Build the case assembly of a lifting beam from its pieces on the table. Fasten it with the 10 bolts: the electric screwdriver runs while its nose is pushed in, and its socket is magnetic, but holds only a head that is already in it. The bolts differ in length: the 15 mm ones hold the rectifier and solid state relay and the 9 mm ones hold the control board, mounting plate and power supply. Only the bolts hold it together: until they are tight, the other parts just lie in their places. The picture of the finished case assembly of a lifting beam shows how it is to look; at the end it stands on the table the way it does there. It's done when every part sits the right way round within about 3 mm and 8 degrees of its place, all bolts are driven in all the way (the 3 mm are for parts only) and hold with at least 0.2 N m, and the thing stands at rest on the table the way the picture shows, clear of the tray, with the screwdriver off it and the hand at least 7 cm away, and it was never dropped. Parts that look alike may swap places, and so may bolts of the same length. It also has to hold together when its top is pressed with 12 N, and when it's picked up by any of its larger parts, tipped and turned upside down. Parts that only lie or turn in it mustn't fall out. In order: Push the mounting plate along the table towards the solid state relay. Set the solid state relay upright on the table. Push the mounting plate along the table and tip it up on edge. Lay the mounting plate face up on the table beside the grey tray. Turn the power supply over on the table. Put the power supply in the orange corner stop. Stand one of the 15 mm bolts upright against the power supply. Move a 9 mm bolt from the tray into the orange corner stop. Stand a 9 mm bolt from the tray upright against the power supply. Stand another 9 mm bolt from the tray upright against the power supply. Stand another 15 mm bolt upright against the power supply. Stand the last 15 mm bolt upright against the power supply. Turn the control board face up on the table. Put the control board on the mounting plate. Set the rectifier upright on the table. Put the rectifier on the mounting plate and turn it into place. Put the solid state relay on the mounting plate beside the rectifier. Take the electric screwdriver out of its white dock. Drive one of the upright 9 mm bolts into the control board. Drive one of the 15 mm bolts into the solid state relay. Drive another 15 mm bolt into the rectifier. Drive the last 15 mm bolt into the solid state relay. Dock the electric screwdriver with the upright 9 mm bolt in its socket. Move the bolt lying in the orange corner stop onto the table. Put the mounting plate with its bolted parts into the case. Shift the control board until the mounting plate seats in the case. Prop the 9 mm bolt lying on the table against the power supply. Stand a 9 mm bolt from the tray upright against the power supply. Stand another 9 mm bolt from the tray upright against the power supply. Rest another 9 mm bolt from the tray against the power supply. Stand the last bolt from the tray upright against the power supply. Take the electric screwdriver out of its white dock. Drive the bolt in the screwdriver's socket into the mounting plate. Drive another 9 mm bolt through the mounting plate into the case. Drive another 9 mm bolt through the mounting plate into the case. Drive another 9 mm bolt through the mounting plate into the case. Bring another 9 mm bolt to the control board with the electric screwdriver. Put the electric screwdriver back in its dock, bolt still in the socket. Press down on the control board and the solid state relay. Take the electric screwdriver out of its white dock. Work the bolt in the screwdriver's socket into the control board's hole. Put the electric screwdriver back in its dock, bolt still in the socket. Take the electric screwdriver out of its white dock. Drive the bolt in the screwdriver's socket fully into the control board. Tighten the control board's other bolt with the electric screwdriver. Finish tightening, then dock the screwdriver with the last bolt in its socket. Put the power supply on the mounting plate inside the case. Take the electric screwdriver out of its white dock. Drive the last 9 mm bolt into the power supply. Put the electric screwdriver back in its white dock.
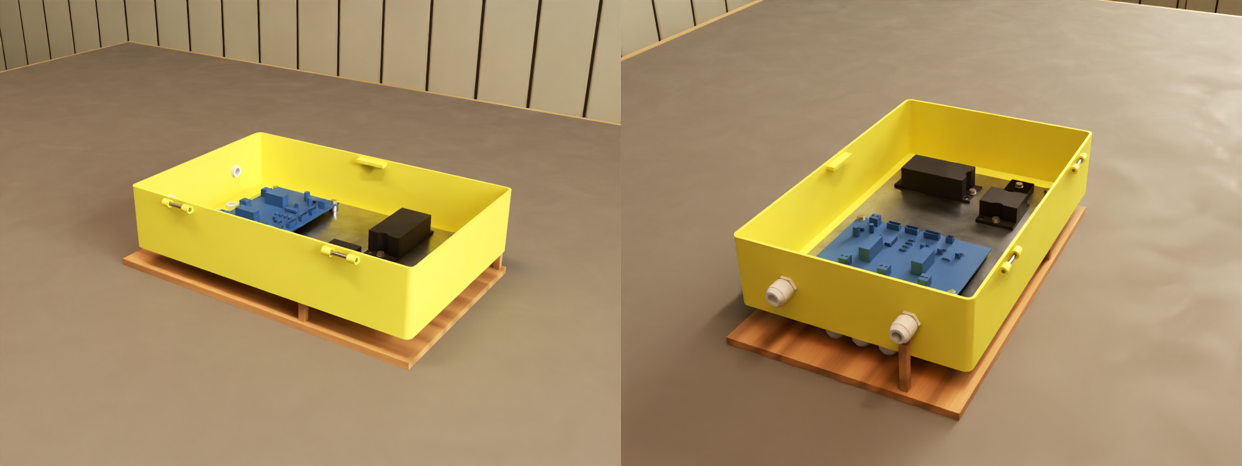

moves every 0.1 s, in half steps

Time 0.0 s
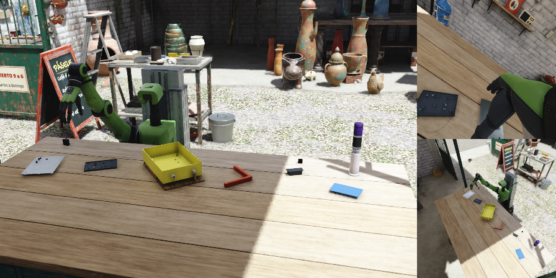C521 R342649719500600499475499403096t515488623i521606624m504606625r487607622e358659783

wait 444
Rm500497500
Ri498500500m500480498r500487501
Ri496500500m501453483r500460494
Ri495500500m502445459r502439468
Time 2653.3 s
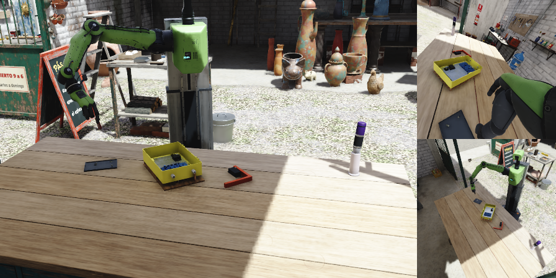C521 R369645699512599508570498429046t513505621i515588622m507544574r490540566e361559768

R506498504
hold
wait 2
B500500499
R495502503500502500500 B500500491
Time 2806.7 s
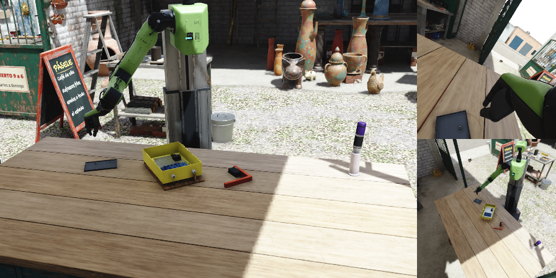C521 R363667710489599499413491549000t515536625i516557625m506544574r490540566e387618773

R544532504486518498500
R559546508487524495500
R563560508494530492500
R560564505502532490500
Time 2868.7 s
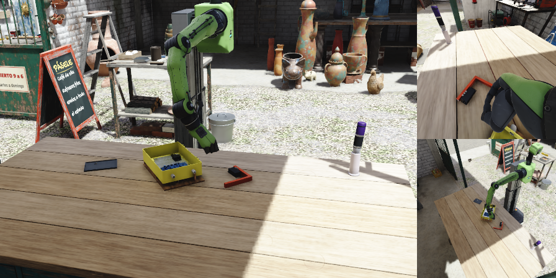C521 R495672667516585550562531428000t518541606i520554608m506545566r490542559e464570706

R449506500501508497500 B500500469
R481502502 B500500483
R527496501500496500500
R555494499499492503500
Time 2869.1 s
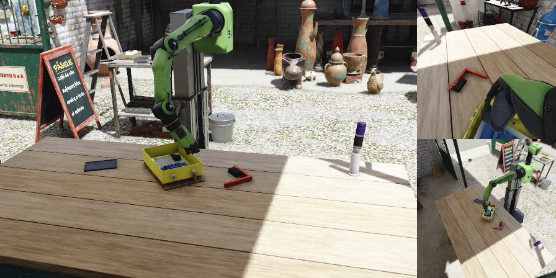C521 R481672667521584549556530423000t518541606i520553608m506545566r490542559e455572709

R546496498499494503500
R524498500500496500500
hold
hold
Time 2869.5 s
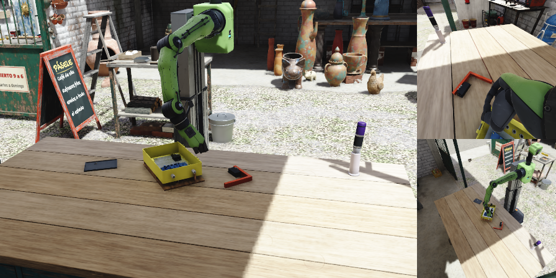C521 R488672667519585549559531425000t518541606i520553608m506545566r490542559e458570707

R500500500500500500500
Rt501502499
hold
hold
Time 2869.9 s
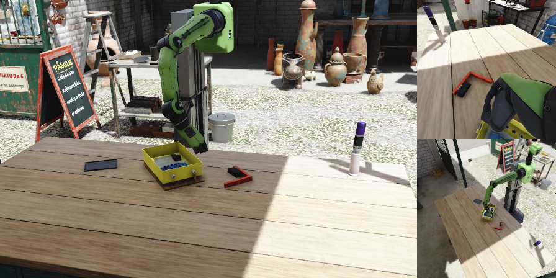C521 R488672667519585549559531425000t518541606i520553608m506545566r490542559e458570707

hold
hold
hold
R502500490497504499500
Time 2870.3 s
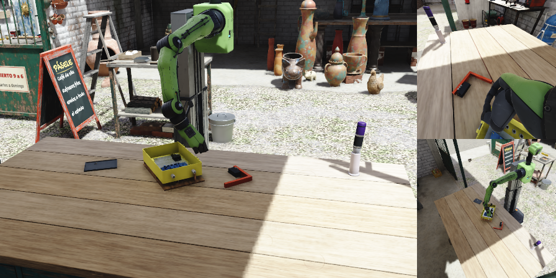C521 R488672667519585549559531425000t518541606i520553608m506545566r490542559e458570707

R505500473492510497500
R508500456486518498500
R510502447481524498500
R508502441479528499500
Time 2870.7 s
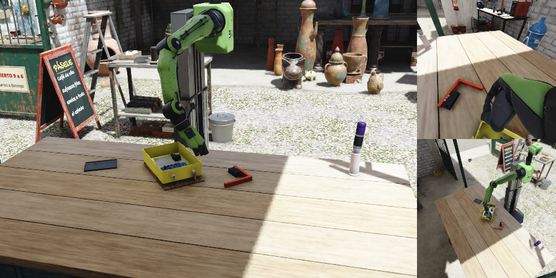C521 R490672657526589537548521415000t518541606i520553608m506545566r490542559e457572708

R505502440480532500500
R504502443482534504500
R504504452484536508500
R504504461485536510500
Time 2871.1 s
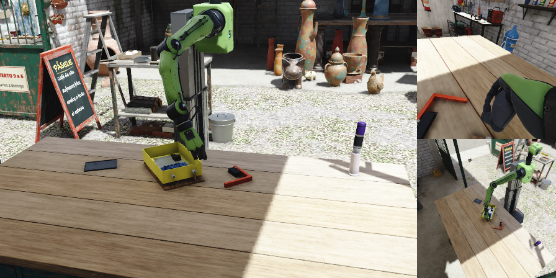C521 R491673645530594519525512404000t518541606i520553607m506545566r490542559e458573708

R501504469485536510500
R501504473482534509500
R503504479480532505500
R503504483479532503500
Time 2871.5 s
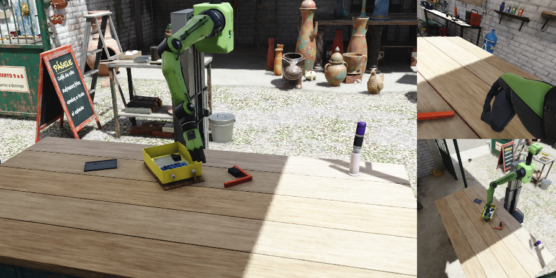C521 R491674639528596500501500400000t518541606i520553607m506545566r490542559e458573708

R502504486478534501500
R504504489479534499500
R506506493481534498500
R510508498481534498500
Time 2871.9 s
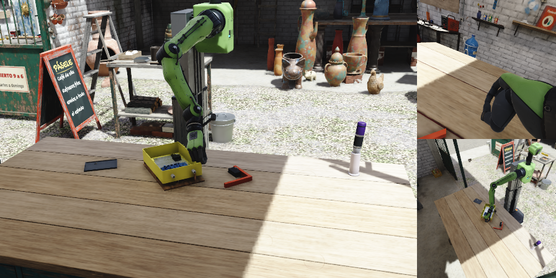C521 R492675636526594480477486404000t518541606i520553607m506545566r490542559e456579711

R513510505484536499500
R519510513487536500500
R524510518489538501500
R531512523493538503500
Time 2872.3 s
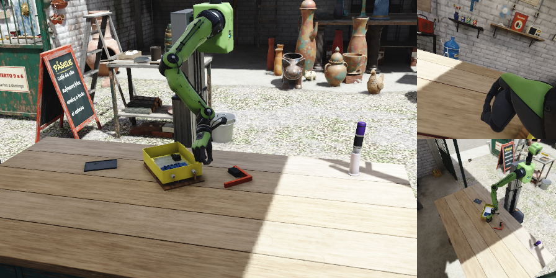C521 R496678638519592465452478415000t518541606i520553607m506545566r490542559e456591716

R534512530497538508500
R539512537502538510500
R542512542509536509500
R549516548514534507500
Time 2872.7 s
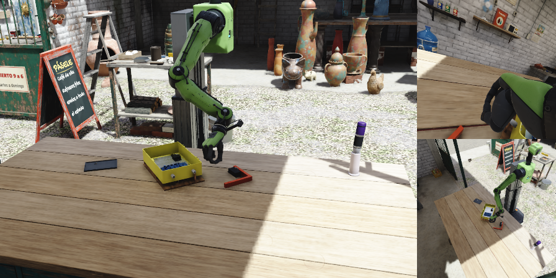C521 R504680646504594465433477429000t518541606i520553607m506545566r490542559e465606721

R556518553519534507500t500503499
R563522559522532505500
R567528563525530501500
R567532563526526499500
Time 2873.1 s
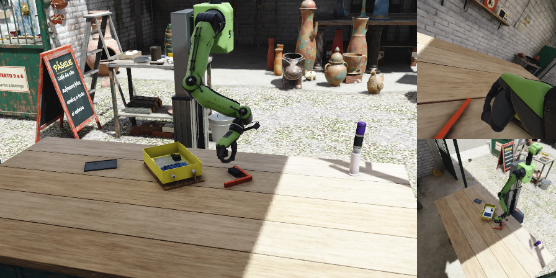C521 R516686659496598481419486443000t518541606i520553607m506545566r490542559e480618726

R563534559523522498500
R554536548521516497500
R542538538518510496500
R529536524514506496500
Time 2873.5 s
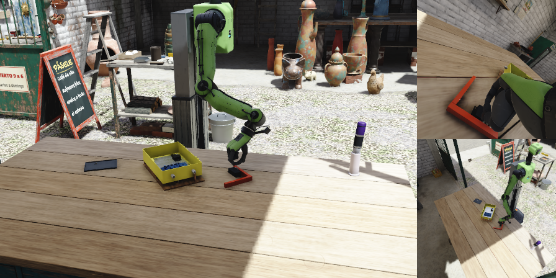C521 R527693669496600496414495450000t518541606i520553607m506545566r490542559e495623729

R516532515507504497500
R507526506505502497500
R504522503
R502512499501500497500
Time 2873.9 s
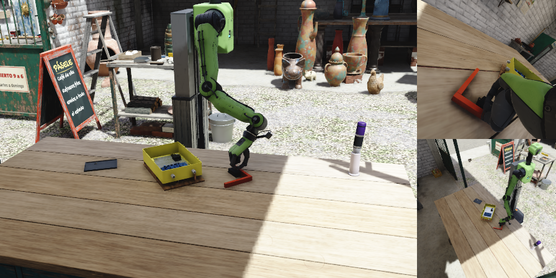C521 R528698671498600499413498451000t518541606i520553607m506545566r490542559e500624731

R500506500
hold
hold
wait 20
Ri500498499
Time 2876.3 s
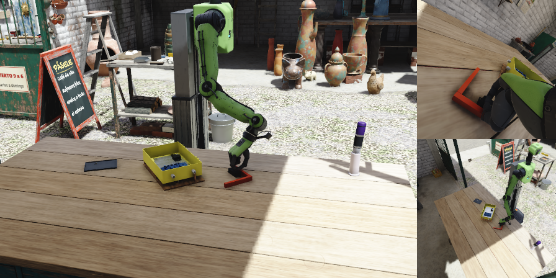C521 R528699671499600499413498451000t518541606i520553607m506545566r490542559e500624731

hold
hold
hold
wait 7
R501502502
